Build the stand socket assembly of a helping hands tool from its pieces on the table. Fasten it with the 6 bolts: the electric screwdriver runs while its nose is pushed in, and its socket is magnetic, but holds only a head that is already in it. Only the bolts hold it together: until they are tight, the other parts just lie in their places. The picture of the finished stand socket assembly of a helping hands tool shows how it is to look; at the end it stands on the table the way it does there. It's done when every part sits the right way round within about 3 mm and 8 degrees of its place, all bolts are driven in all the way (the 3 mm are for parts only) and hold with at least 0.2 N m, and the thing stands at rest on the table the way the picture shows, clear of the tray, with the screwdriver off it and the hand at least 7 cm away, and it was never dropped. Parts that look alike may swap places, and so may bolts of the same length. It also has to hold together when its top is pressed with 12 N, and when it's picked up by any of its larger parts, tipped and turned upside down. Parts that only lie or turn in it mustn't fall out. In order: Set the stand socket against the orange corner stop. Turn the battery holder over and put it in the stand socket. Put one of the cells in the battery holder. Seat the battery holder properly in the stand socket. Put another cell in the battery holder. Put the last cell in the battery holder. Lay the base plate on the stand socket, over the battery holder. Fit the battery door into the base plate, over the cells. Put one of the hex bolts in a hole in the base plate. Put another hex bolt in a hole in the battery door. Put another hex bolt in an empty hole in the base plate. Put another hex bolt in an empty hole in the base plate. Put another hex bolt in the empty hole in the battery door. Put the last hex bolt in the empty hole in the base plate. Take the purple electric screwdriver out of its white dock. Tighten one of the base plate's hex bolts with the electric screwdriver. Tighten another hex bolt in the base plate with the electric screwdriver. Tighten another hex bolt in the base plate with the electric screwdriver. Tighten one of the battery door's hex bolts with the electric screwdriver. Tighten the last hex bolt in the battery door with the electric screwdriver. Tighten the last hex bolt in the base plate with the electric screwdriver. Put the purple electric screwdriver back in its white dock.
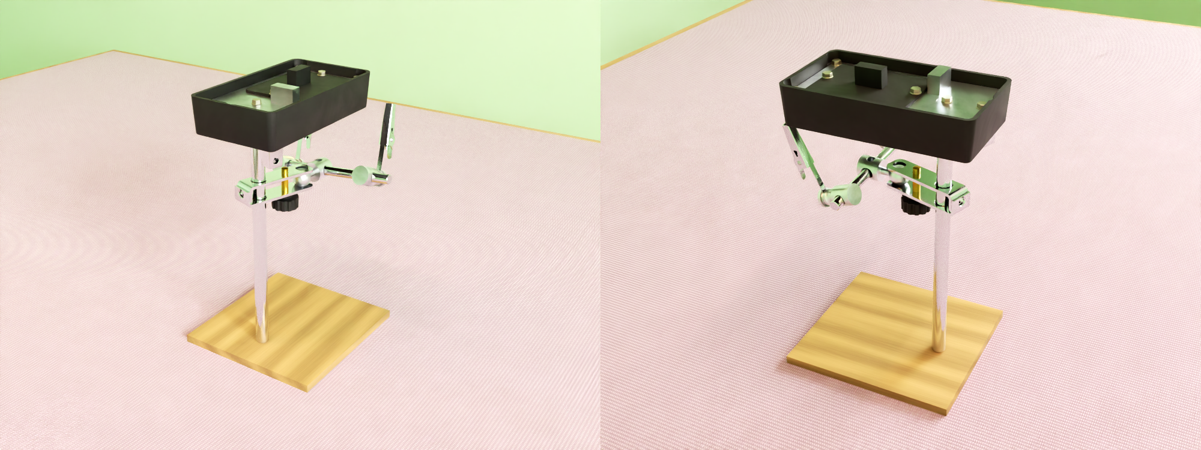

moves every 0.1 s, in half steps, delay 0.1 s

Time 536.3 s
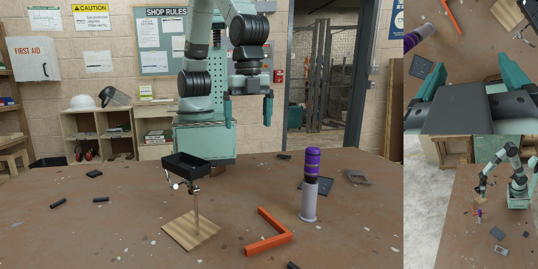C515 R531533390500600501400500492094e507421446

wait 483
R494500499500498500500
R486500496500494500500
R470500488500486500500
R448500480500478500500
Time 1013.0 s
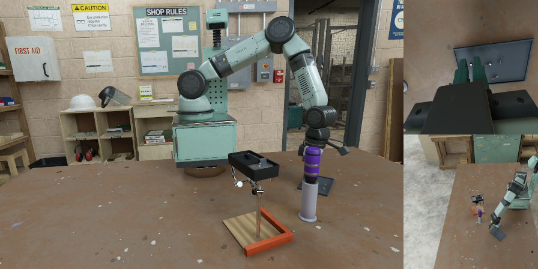C515 R593594428492599506558500581011e574466460

R496514501
R496516501
R497518500
R499514498
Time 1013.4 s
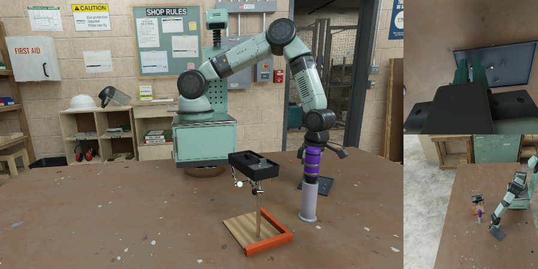C515 R592597428492599506558500581011e575469459

R500508500
hold
hold
R500500500
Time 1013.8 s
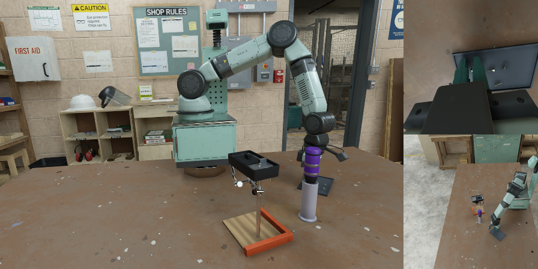C515 R592599428492599506558500581011e575469458

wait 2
R500502500
R500504500
R500506500
R500506500
R500506500
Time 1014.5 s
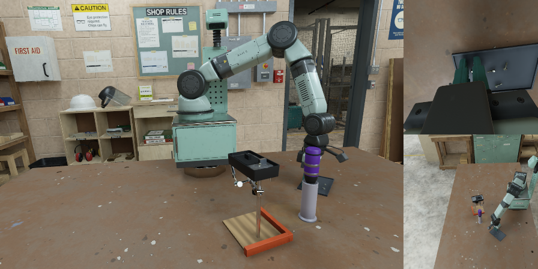C515 R592599428492599506558500581011e575470458

R500500500
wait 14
R502500499
hold
hold
hold
hold
hold
R500500500500500500488
hold
hold
hold
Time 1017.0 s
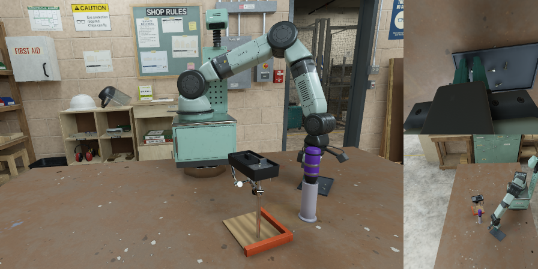C515 R593599428492599506558500581006e575470458

hold
hold
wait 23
R500496500
R500490500
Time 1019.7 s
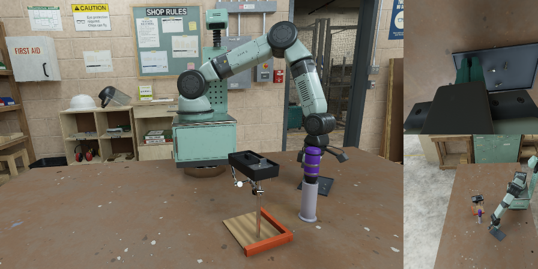C515 R593599428492599506558500581006e575470458

R496476495500506500500
R490462490499512498500
R482442484497520500500
R477428478497528500500
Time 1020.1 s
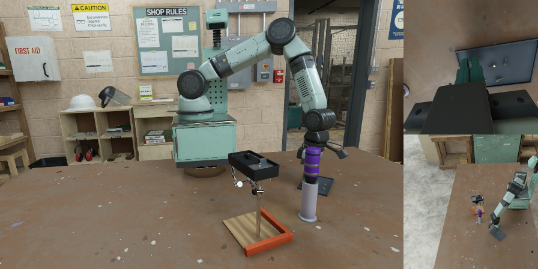C515 R591593427493600506563500578006e572464459

R468416469497536500500
R460412466494544499500
R453410464494550499500
R450412460496552501500
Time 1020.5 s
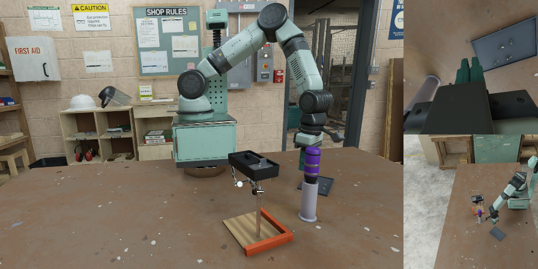C515 R584576420495600504582502557006e564450462

R448416457496556501500
R448420454496558501500
R447428453494558502500
R442434449495560504500
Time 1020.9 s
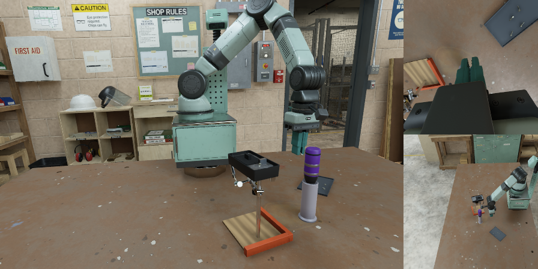C515 R573558411497600503598502520006e557441464

R441446452500562503500
R441456452503564500500
R442464454509564498500
R445472457515560496500
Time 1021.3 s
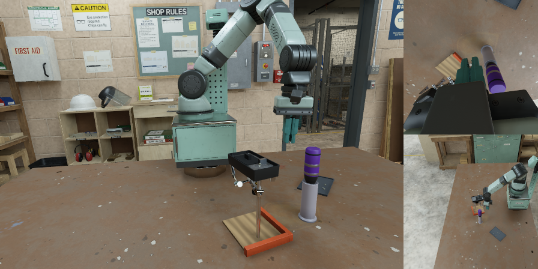C515 R561547401498600504597503474006e553438461

R452482462521556491500
R457490465526552484500
R464494468531548478500
R468496469533546471500
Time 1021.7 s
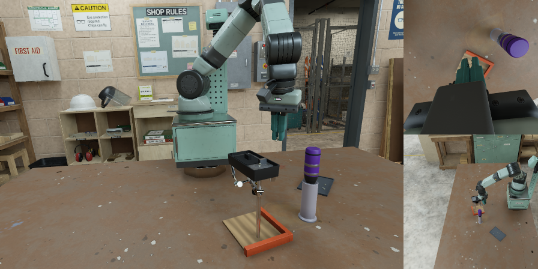C515 R552544394508598517582504442006e550439450

R471496470534544462500
R473496470533540458500
R475496469531540455500
R477496468528540452500
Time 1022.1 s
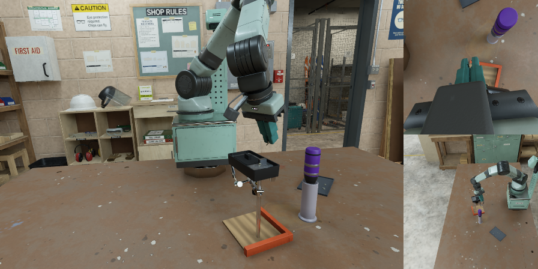C515 R545543387543584534558503418006e537444426

R474494464526538449500
R474494464521536447500
R473494463516538446500
R472496461513538446500e429550434
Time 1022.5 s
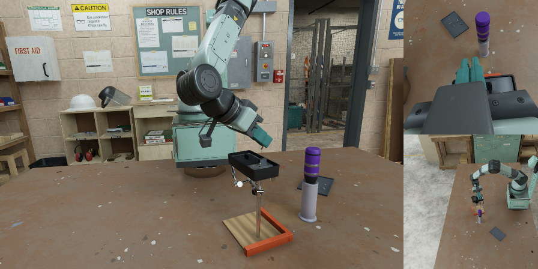C515 R541542380575559531537502407006e526450413

R470498463510536448500e420548441
R471500464508534453500e402540451
R475500472506528459500e404530464
R482502481503520472500e424524476
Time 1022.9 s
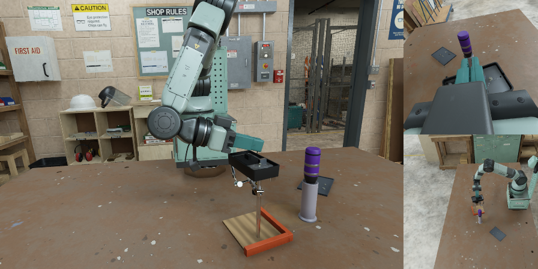C515 R534541372597521509509500400006e503461399

R488504489502512483500e448516486
R493506495501506492500
R499506498500502497500e483506495
hold
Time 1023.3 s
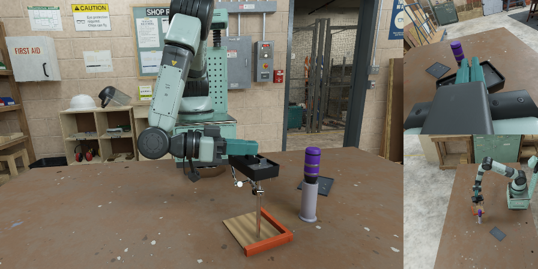C515 R532542370600510501501501400006e496463397

R500500500
hold
hold
hold
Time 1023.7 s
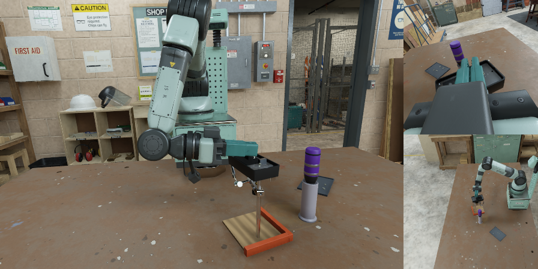C515 R532543370600510501501501400006e495463397

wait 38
R500502500
R500504500e489502499
R500506500
R500508500e480504498
R503510500
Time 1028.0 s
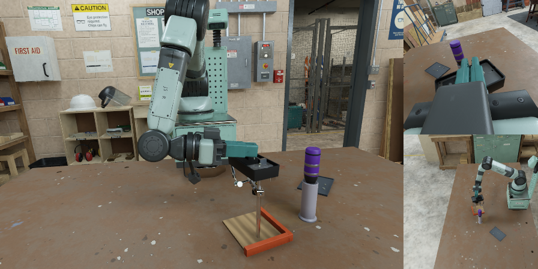C515 R532543370600509501501501400006e493464397

R502508499
hold
R500502500
hold
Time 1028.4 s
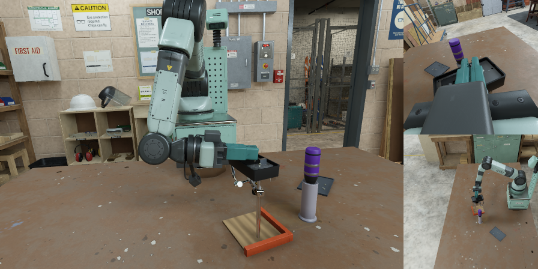C515 R532545369600510501501501400006e492465396

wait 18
R500500500502500499500
R500500500503500497500
R500502500505500496500
R500504500
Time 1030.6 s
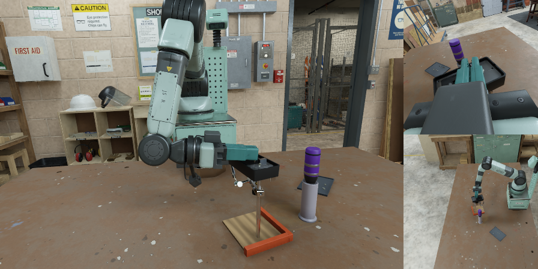C515 R532545369600508501501503400006e492466396

R500504500
R500506500
hold
hold
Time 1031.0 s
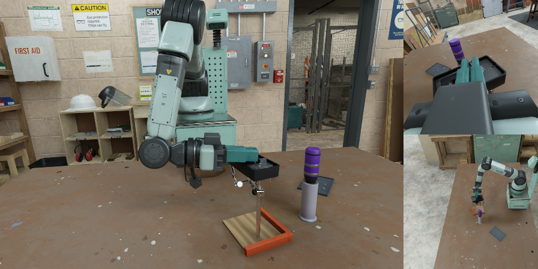C515 R532546370600508501501504400006e492467395

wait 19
R500500500500500500514
R500500500500500500505
hold
hold
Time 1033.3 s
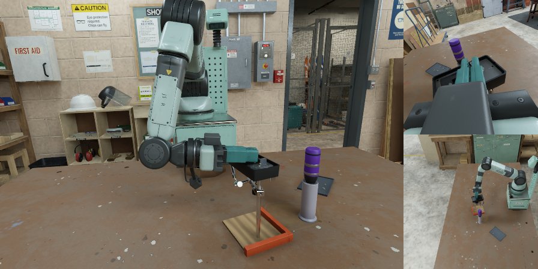C515 R532546370600508501501503400017e492467395

hold
hold
hold
hold
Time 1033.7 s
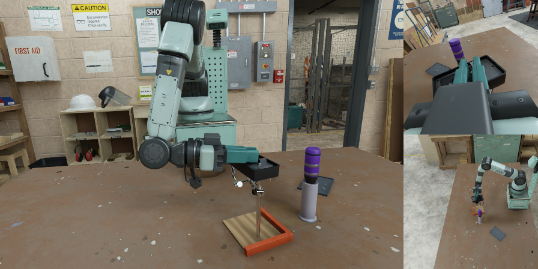C515 R532546370600508501501503400011e492467395

hold
hold
hold
hold
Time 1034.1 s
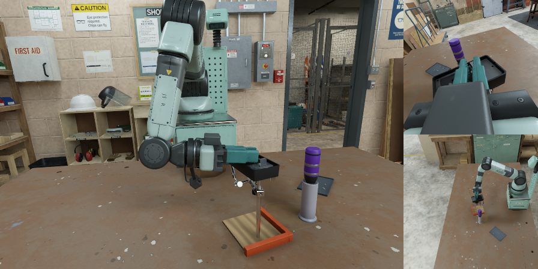C515 R532546370600508501501503400011e492467395

hold
hold
hold
hold
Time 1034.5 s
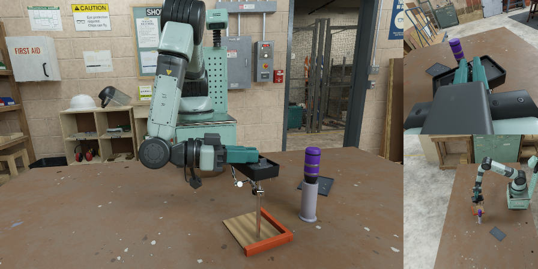C515 R532546370600508501501503400011e492467395

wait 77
R500498500
R500494500
R503488500
R509480505501496504500
R522474511500492510500
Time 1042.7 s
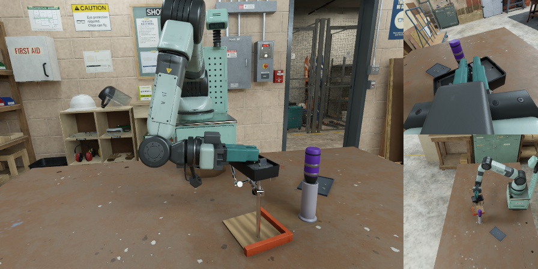C515 R532544370600508501501504400011e492464396

R539468517502486519500
R556468525503480526504
R576472534505474535500
R585480542503470542497
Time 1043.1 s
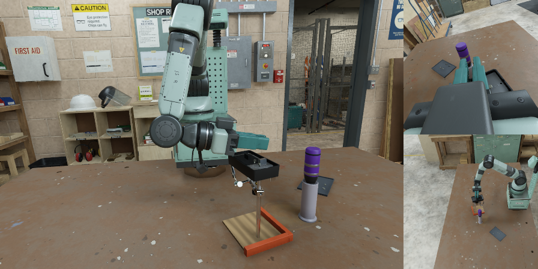C515 R542538374597522513512506401015e503452404

R591486550498466545500
R588494552494466546500
R586502556489466544500
R584508563487466544500
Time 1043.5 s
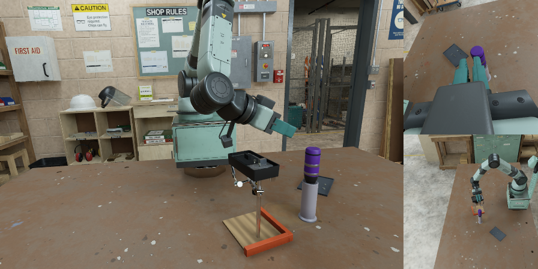C515 R560536384579552533532512406011e519441418

R578518565484466541500
R572526568480464539500
R563538565476466534500
R559548563474468531500
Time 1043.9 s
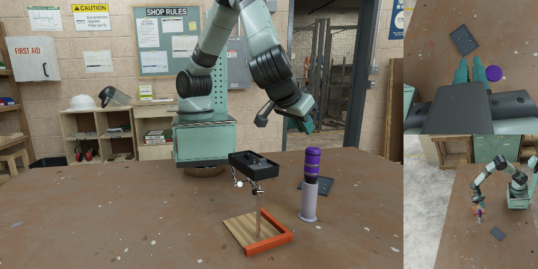C515 R576540398550576542552512415011e533438431

R552558561474468528500
R550564560472468525500
R546574558472470523500
R541580554474474518500
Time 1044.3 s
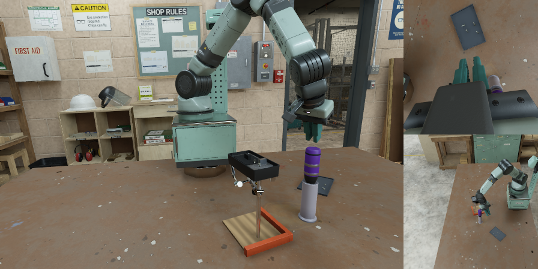C515 R586551409528589535566509426011e544440439

R538586554474474516500
R533586551473474514500
R531588552473474511500
R529586549475476510500
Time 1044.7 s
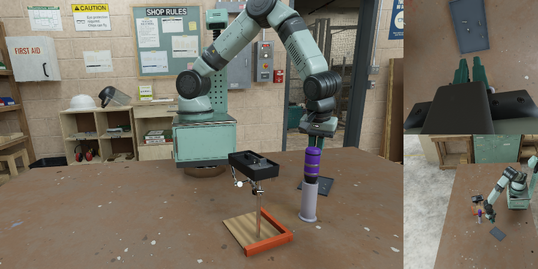C515 R595571422509598519580504440011e561450452

R523586545478478508500
R521582542479480506500
R517568530483484504500
R513552523487488503500
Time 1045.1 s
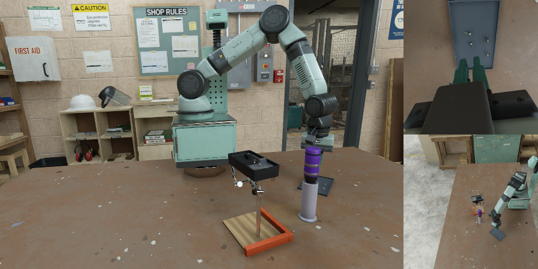C515 R599586430502600506588501452011e570458460

R509534511
R505518503498498501500
hold
hold
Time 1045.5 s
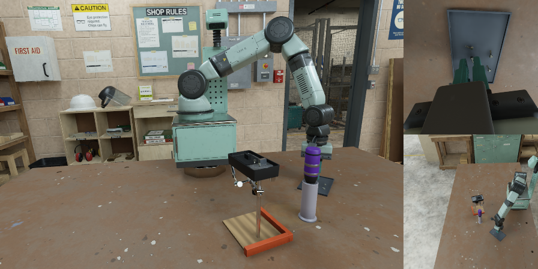C515 R602594433500600500590500457011e574465464

R500500500
hold
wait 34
R500504500
R500508500500498500500
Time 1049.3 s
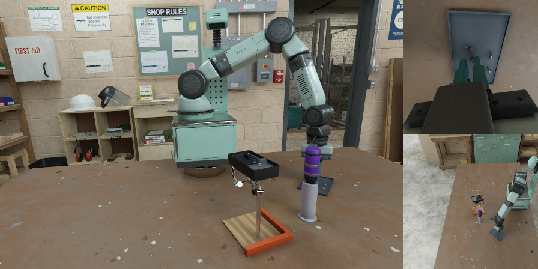C515 R602595433500600500590500457011e574465464

R500514500
R499518498
R500520497
R500516497500498500500
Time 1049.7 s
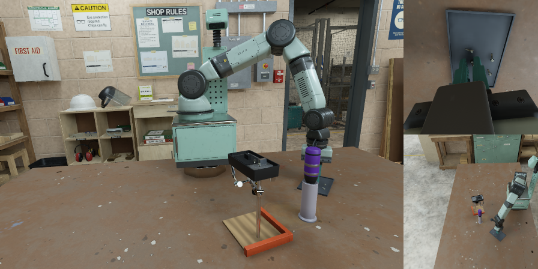C515 R602598433500600500591500458011e575468463

R500510500
R500504500
R502502499
R500500497499500498488
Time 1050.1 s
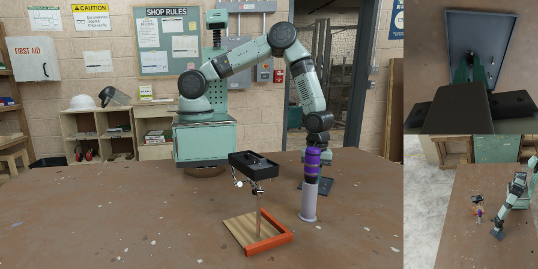C515 R602599433500600500591500459011e576469463

hold
hold
hold
hold
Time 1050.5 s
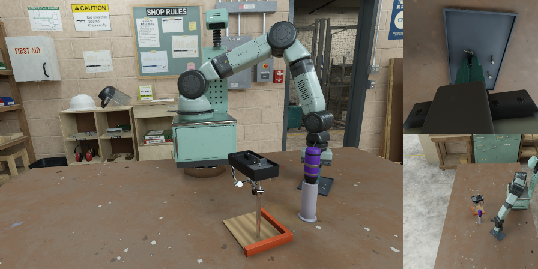C515 R602599433501600500591499459006e576469462

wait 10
R501496502
R500492500
R498488494
R492488491
R490490488
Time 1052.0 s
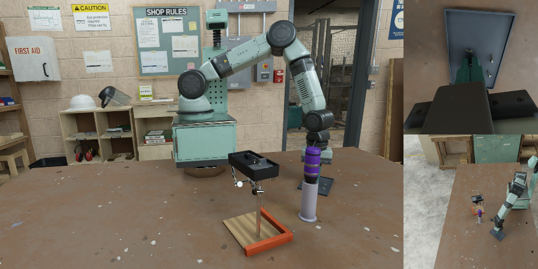C515 R602598432501600500591499459006e575468463

R489496486
R490504488
R492508491
R496510495
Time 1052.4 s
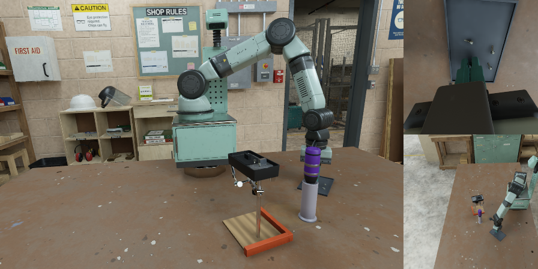C515 R599597430501600500591499459006e574467460

R499510498
R498508501
R500506500
hold
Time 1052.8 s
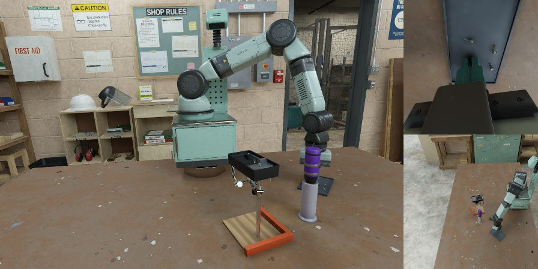C515 R599599429501600500591499458006e575468459

hold
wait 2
R501500502500500500514
R501500502500500500506
R500500500
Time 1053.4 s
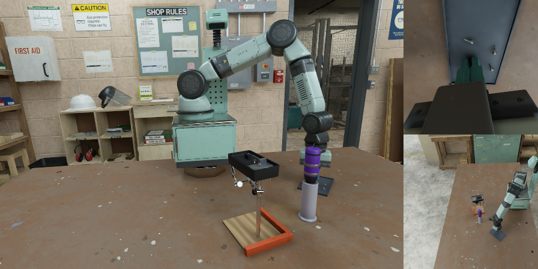C515 R599599429501600500591499458017e575468459

hold
hold
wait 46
R500498500
R500494500
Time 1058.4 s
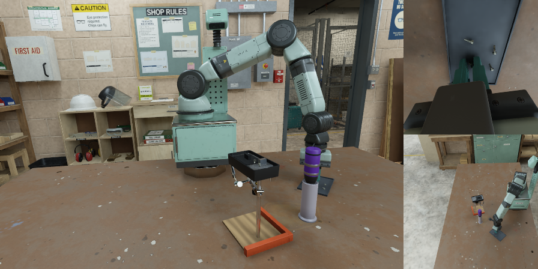C515 R599599429501600500591499458012e575468459

R500488503
R501480504504500499500
R502476506506500498500
R503476507507500497500
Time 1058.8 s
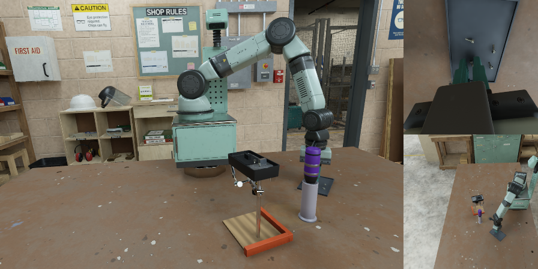C515 R599596430501600502591499458012e573465459

R504484512510500497500
R504490512510500497500
R505496509507500497500
R505502506
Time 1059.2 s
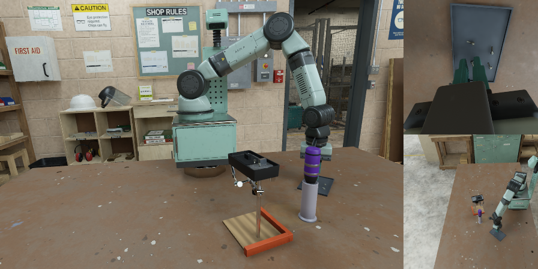C515 R600593432504600508591500459012e572463457

R501504502e496502485
R500504500502500499500
hold
hold
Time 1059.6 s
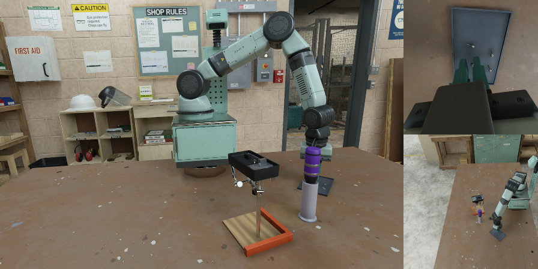C515 R600594432505599509591500458012e570463453

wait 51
R500502500
R500506500
R500512500500498500500
R500516503
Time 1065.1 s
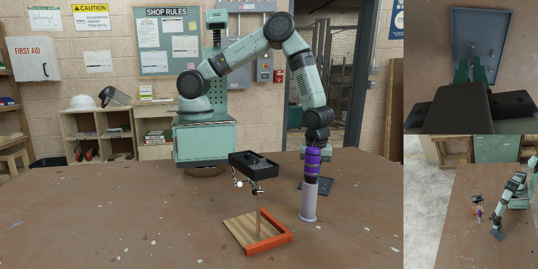C515 R600595432505599509591500459012e571464453

R501518502
R501518502
R500512500
R500506500
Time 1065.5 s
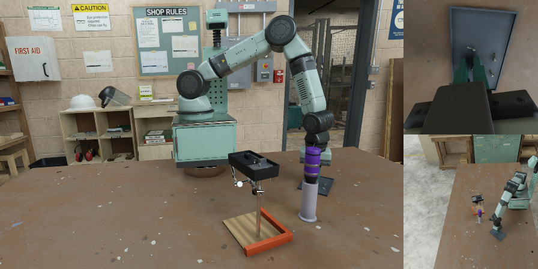C515 R600598433504599509591500459012e572466452

R502502499
hold
hold
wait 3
R500504500
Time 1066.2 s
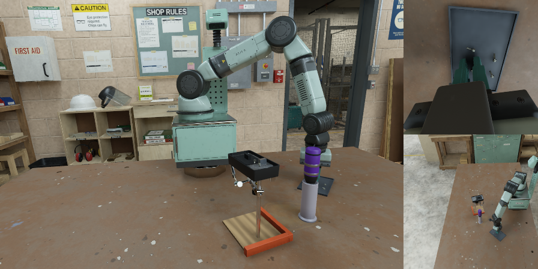C515 R600599433505599509591500459012e572467452

R500506500
R500506500
R500500500
hold
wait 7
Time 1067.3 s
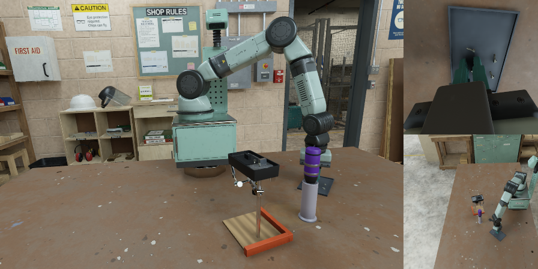C515 R600599433505599509591500459012e572467452

hold
hold
hold
hold
hold
R500500500500500500488
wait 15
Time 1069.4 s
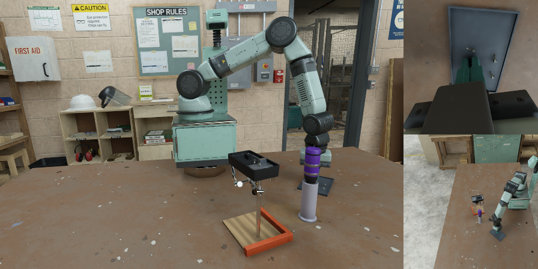C515 R600599433505599509591500459006e572467452

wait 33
R500494500
R499486498
R495472494503502500500
R490456490506506498500
